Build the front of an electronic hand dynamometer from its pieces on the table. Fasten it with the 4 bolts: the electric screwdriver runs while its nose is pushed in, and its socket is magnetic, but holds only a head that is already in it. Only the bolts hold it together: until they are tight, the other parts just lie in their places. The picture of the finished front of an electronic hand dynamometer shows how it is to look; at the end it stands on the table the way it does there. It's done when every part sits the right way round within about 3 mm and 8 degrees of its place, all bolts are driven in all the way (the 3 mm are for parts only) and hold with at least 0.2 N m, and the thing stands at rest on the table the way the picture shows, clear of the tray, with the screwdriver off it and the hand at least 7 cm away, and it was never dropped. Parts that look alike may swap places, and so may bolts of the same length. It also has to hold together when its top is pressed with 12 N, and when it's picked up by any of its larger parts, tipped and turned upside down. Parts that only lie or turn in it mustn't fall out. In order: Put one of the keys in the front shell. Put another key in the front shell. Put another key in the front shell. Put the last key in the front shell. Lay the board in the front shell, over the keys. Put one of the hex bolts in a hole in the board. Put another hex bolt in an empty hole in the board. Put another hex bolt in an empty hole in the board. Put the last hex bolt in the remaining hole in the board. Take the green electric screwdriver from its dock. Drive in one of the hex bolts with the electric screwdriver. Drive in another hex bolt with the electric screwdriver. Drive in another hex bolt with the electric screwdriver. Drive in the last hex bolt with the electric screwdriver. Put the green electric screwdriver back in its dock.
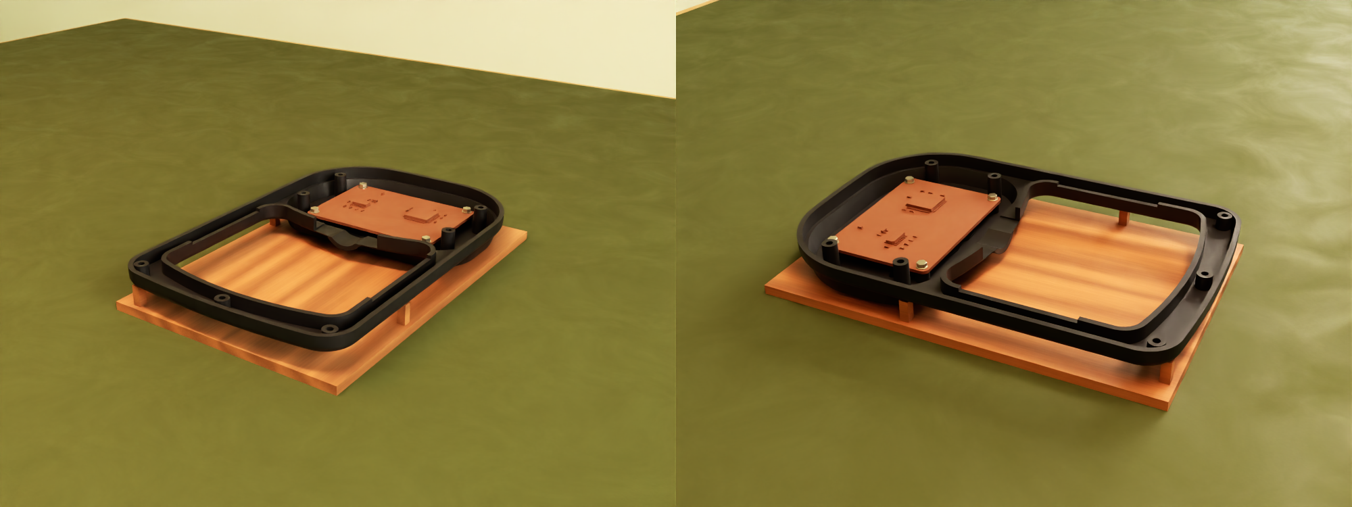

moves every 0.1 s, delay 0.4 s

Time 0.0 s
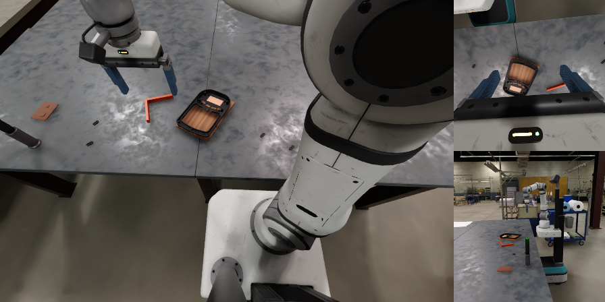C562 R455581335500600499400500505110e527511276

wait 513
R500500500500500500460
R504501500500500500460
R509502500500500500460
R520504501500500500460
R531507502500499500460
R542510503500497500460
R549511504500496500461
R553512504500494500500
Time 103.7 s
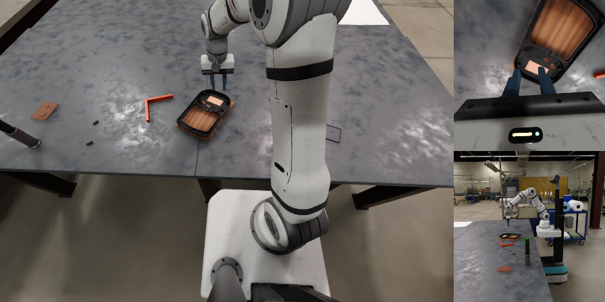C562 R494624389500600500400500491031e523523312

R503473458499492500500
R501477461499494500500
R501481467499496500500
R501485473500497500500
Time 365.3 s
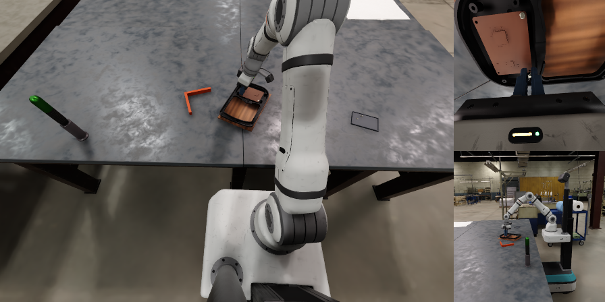C562 R519656412482598510452500412006e535538335

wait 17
R500501499
R499502499
R499502500
R500501500
R500501500
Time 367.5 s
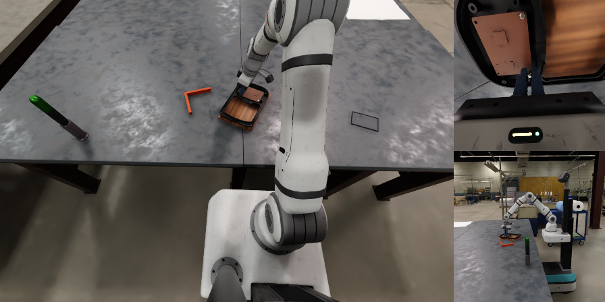C562 R519657412482598510452500412006e535538336

hold
R500501500
R500501500
hold
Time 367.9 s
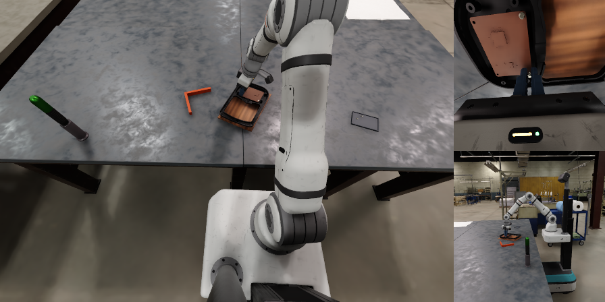C562 R519657412482598510452500412006e535539336

R500501500
R501501500
R501502500
hold
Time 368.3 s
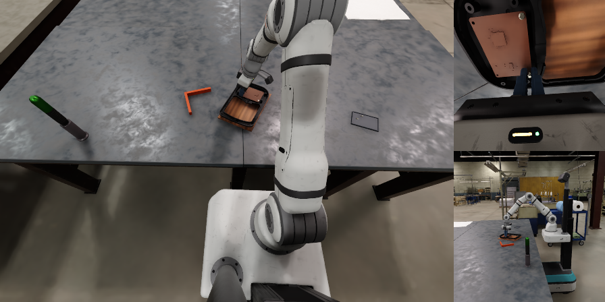C562 R519658412482598510452500412006e535539336

R500500500
hold
hold
hold
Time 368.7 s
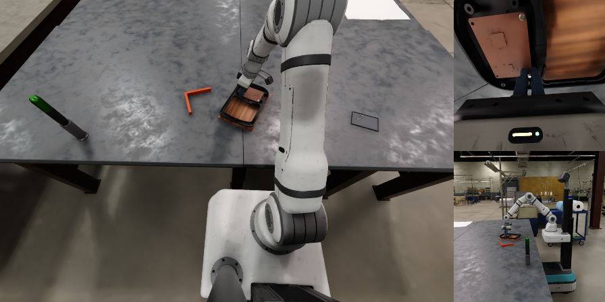C562 R519659412482598510452500412006e535539336

hold
hold
hold
hold
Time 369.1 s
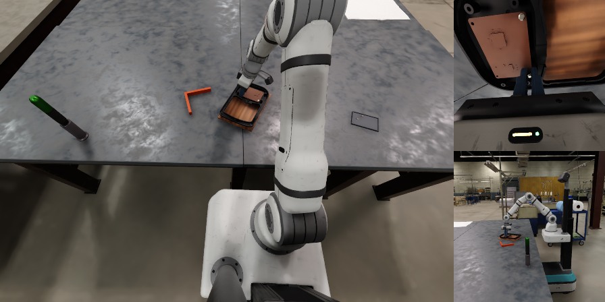C562 R519658412482598510452500412006e535539336

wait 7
R500500500499500500515
R500500500499500500504
R500500500500500500500
hold
hold
hold
hold
hold
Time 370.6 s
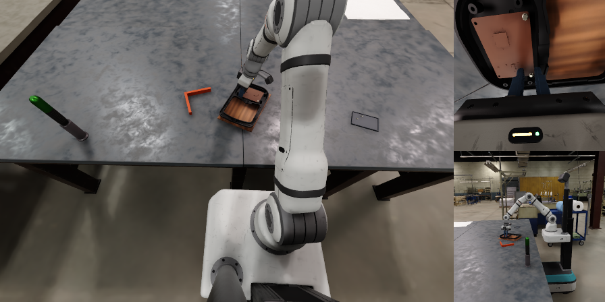C562 R519659412482598510452500412010e535539337

hold
hold
hold
hold
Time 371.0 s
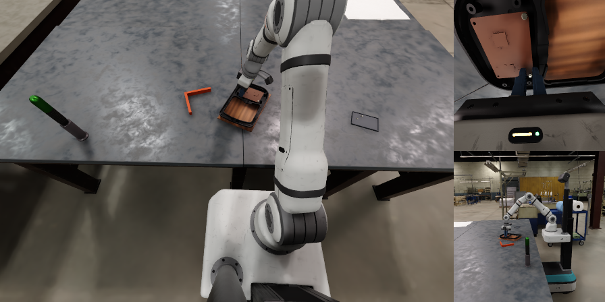C562 R519659412482598510452500412010e535539337

hold
hold
hold
hold
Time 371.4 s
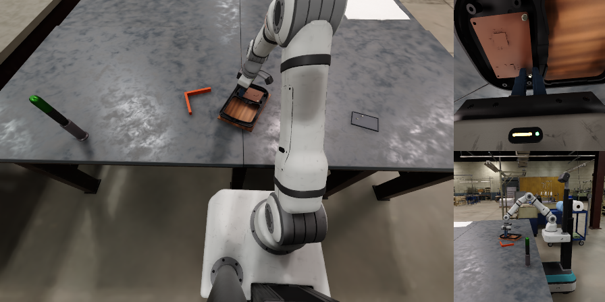C562 R519659412482598510452500412010e535539337

hold
hold
hold
hold
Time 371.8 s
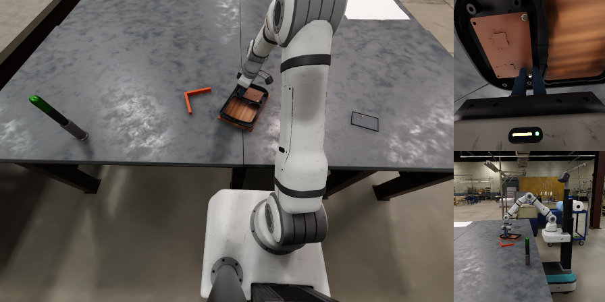C562 R519659412482598510452500412010e535539337

hold
hold
hold
hold
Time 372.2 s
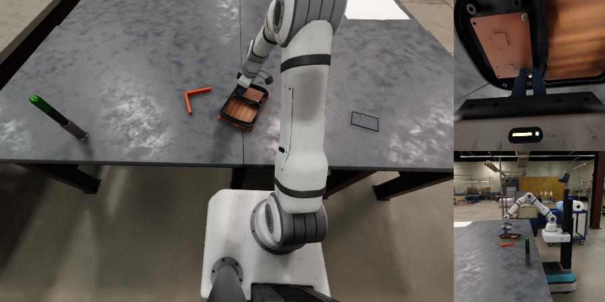C562 R519659412482598510452500412010e535539337

hold
hold
hold
hold
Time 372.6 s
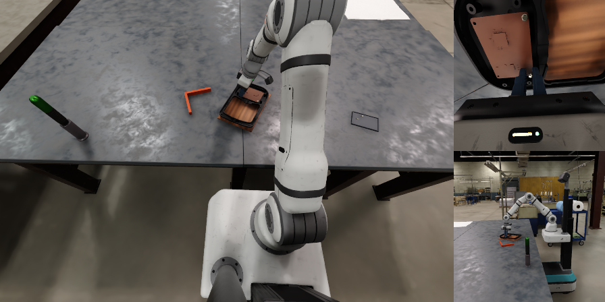C562 R519659412482598510452500412010e535539337

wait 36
R500497500
R500492500
R503484499
R509475497500500499500
R521473494499500497500
R535476491499499495500
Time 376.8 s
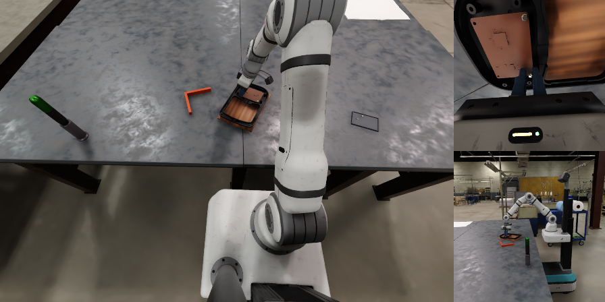C562 R519658412482598510452500412010e535539336

R546482488498498492503
R552488487498497488500
R553493486497497485500
R553497486496496483500
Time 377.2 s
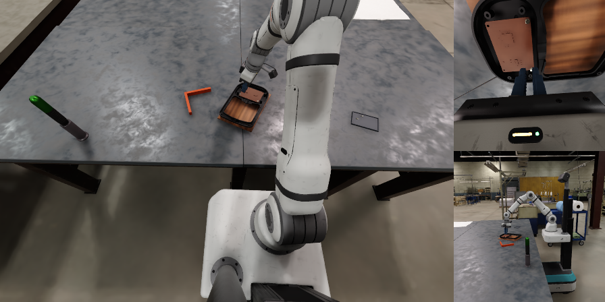C562 R526648410485598509452501412010e539533330

R552499486496496482500
R551500487496496482500
R551500487495496482500
R552500488495496482500
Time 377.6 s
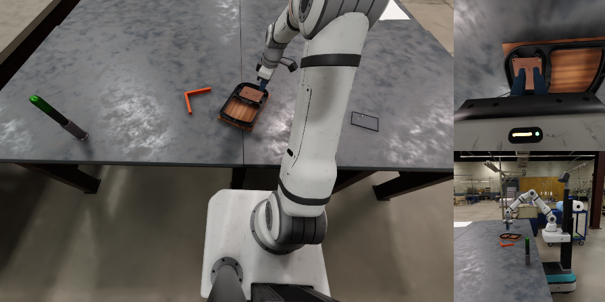C562 R547644405501600505457505410013e543530326

R552500488495496482500
R551501488495496482500
R551501488494497482500
R551501487494497482500
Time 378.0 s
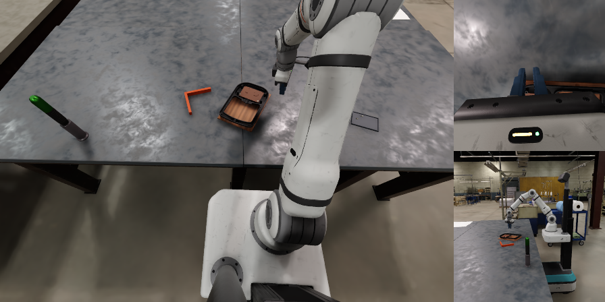C562 R568643399526597500464509407013e546530326

R552500487494496482500
R552500487494496482500
R551501488494497482500
R551502489493497482500
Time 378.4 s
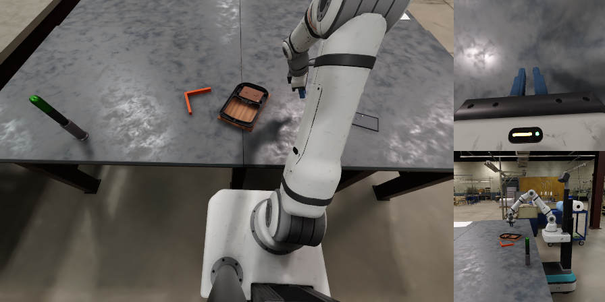C562 R590644394549587494471510405013e551532328

R551503488493498483500
R551504487493498484500
R551506486494498485500
R551509487495498487500
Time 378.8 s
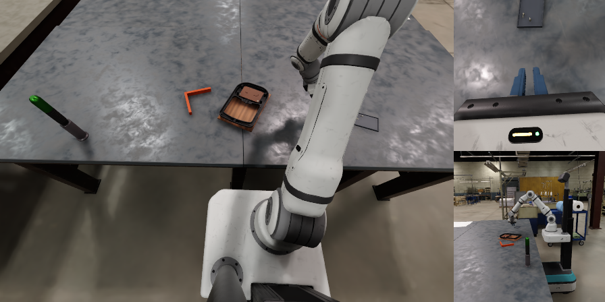C562 R612644388569572490478507403013e557536331

R547514488496499490500
R541519489498499494500
R530522492499499497500
R519523496
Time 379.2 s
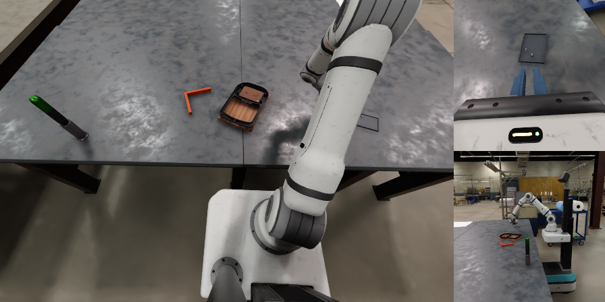C562 R633645383583554486482502402013e566543335

R509520499
R503515499500500499500
R500507499
R499503500
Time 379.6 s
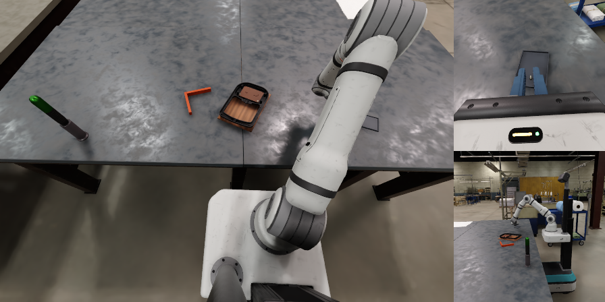C562 R648653379587547485483500401013e575551339

hold
hold
hold
hold
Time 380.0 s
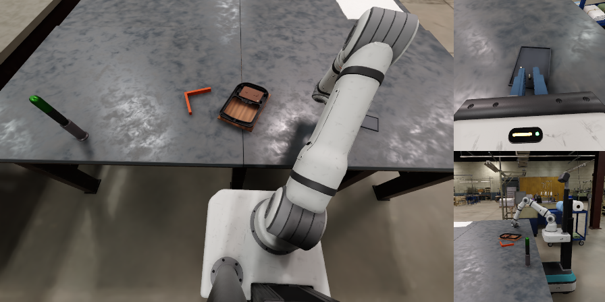C562 R650659378587547485483500401013e576554340

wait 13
R501501500
R503502500500499500500
R503503499500498500500
R502504499
R500504500
R500504500
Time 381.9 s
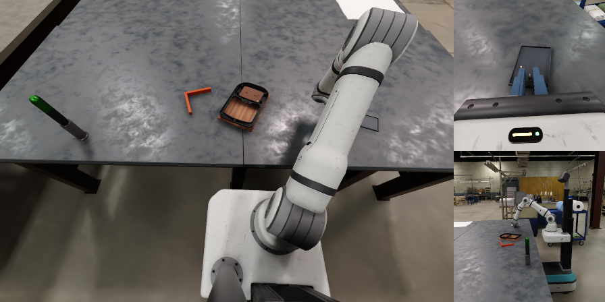C562 R650659378587547486484500401013e576554340

hold
R500502500
R500501500500500500487
hold
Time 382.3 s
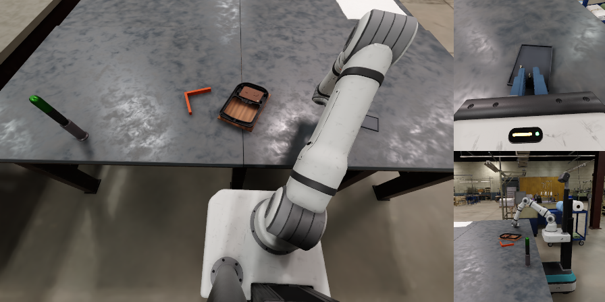C562 R651661378587547487485500401013e577555341

hold
hold
hold
hold
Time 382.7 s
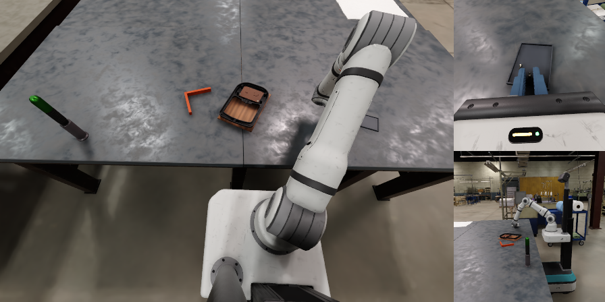C562 R651661378588547487485500401007e577555341

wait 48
R500498500
R500493500
R497486501
R492476503501501501500
R483469506502501503500
R469470511504501505500
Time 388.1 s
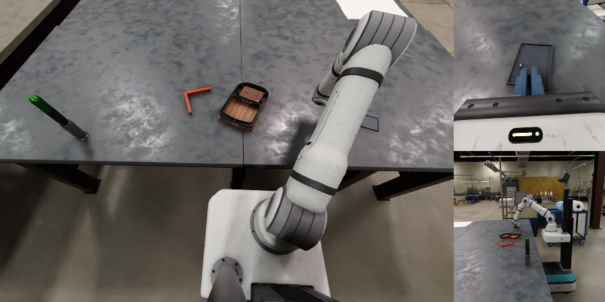C562 R651661378588547487485500401006e577555341

R457476515506502508500
R451484517508504511500
R451490517510505513500
R452494518511505514500
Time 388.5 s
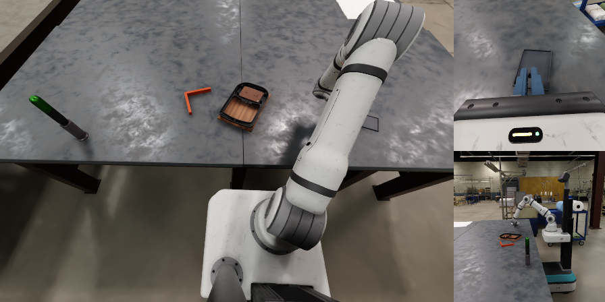C562 R646651380586549487484502401006e571546336

R452497518511505515500
R453498518510506516500
R453499518510507516500
R453500518510507516500
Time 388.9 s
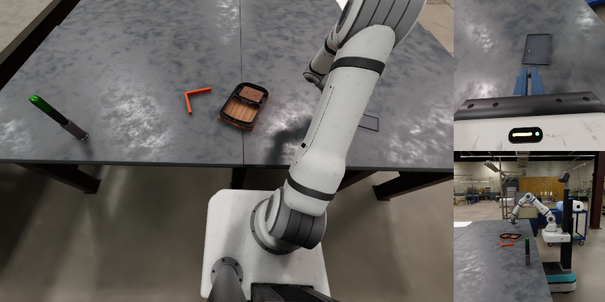C562 R626644387577563490478512403006e560538332

R452499518510507516500
R453498518509507516500
R453499518508508516500
R453500518508508517500
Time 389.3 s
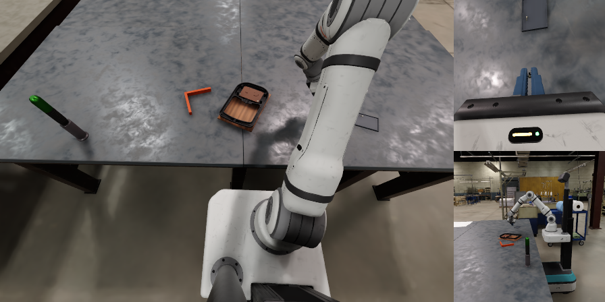C562 R606644395561579495466520408006e554535330

R453500518508508517500
R453499518507508517500
R453499518506508517500
R454499518506509517500
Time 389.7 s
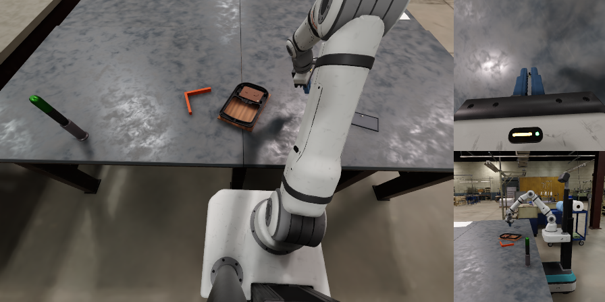C562 R586643402542591500452522415006e550533329

R454499518506509517500
R453500518505509517500
R451503519504508516500
R448506520503507514500
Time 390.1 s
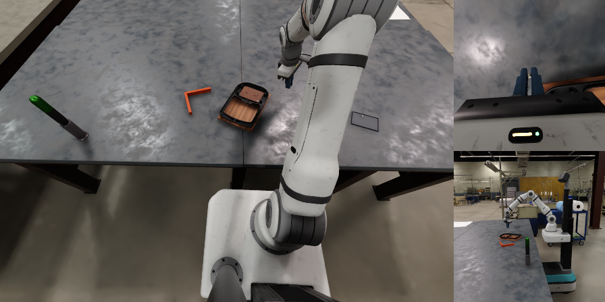C562 R566643410520598506438517424006e546533330

R448510520503506512500
R453515518502504509500
R462520514501502505500
R476524509
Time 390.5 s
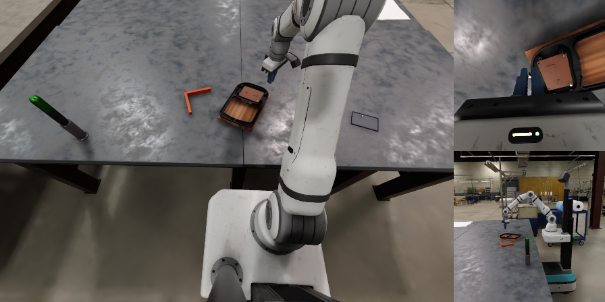C562 R546643418499599511426507433006e542536333

R488524504500501501500
R496517501
R499510500
R500504499
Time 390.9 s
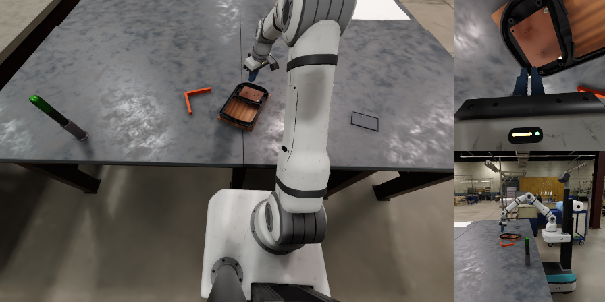C562 R528649425489598514423500437006e537542339

R501502499
R501501500
R500501500
hold
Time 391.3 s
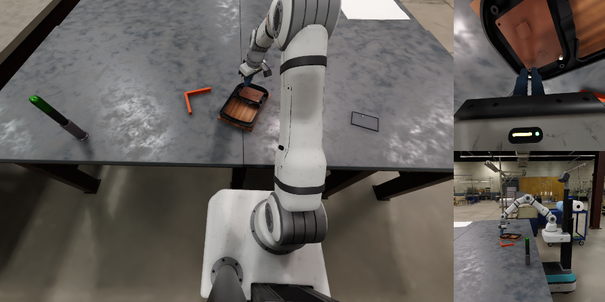C562 R526656425489598514422500437006e537544341

hold
hold
hold
hold
